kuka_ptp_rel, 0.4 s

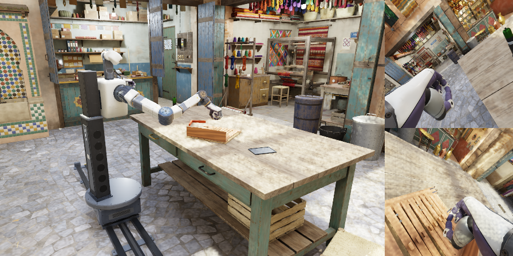R joints 38 62 -17 84 33 -81 47, 585 -603 115, 7 -6 -100, 68 -73 9, 0, tips 17 39 106, 19 52 108, 6 43 70, -10 41 62, -21 39 57. L joints -19 68 49 118 80 -62 3, 480 461 252, 42 -7 -91, -89 16 -42, 0, tips 17 -41 106, 20 -50 107, 7 -44 64, -11 -43 57, -21 -41 52. Torso joints 579. Base. Camera -771 -1915 609, 62 73 -28, 76 -65 -1

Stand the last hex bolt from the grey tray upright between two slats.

R: PTP_REL {A1 9.89, A2 -12.23, A3 -6.67, A4 -9.27, A5 -12.67, A6 -10.23, A7 12.12}
R: GRIP(0.4)
